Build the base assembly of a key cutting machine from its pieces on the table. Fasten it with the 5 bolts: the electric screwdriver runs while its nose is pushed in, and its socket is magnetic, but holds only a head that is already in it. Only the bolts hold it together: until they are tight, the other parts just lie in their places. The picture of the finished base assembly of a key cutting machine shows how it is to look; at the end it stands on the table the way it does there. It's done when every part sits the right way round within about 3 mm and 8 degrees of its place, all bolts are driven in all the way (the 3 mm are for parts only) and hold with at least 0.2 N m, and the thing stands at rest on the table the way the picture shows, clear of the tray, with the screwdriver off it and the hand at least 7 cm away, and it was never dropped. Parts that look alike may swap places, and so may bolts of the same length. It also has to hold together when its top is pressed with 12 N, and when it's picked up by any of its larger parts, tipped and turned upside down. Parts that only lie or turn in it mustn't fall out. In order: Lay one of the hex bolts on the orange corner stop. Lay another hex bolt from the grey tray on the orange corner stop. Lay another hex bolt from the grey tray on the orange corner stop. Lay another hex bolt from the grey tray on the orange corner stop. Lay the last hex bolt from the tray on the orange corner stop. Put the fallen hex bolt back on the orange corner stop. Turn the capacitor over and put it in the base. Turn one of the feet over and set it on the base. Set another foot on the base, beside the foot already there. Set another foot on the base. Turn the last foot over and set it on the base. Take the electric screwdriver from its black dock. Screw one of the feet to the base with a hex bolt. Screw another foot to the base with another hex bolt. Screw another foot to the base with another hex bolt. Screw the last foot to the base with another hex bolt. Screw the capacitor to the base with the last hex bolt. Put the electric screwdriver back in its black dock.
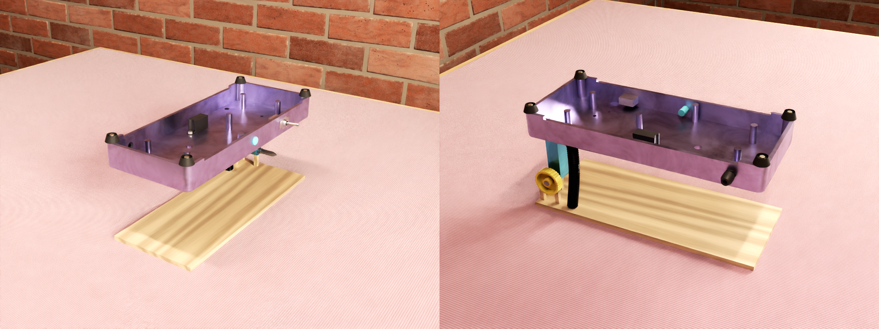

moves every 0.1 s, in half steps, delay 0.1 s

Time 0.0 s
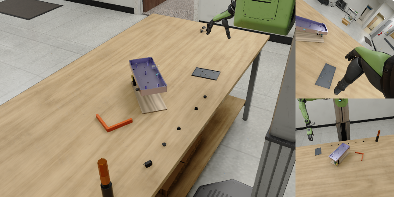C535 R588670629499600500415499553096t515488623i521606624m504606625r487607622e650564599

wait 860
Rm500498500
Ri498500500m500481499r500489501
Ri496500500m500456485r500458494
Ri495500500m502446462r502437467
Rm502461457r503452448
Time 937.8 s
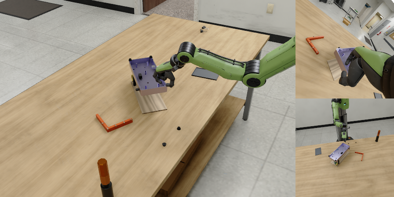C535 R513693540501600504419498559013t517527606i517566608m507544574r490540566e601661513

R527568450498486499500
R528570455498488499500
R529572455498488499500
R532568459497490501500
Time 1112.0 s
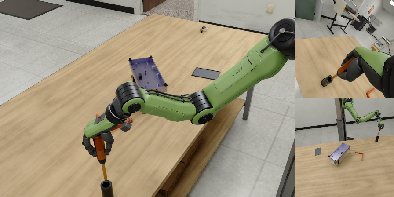C535 R457669417499600500400499506021t515528625i523563625m506565625r490543556e537654450

hold
hold
Rt503530489
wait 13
Ri499486495
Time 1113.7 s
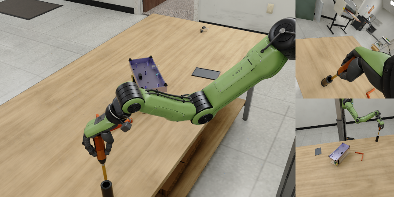C535 R457669417499600499400499506021t515528625i523563625m506565625r490543556e537654450

hold
Ri498486495
Rm499484492
hold
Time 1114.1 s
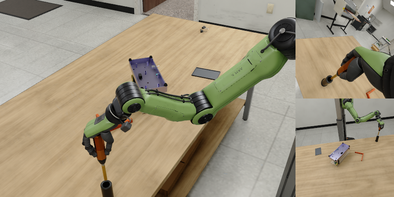C535 R457669417499600500400499506021t515528625i524562625m506565625r490543556e537654450

hold
hold
hold
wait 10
Rm501485493
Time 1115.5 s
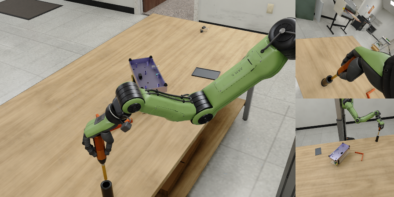C535 R457669417499600499400499506021t515528625i524562625m505565625r490543556e537654450

hold
hold
hold
hold
